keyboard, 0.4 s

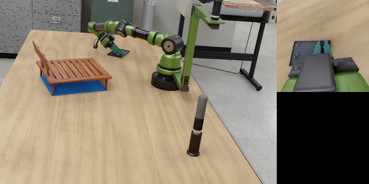R -46 725 2229, 78 61 -14, -18 0 -98, 12. Camera 748, 4 40 92, 100 -10 0

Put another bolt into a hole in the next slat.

> r1 x12
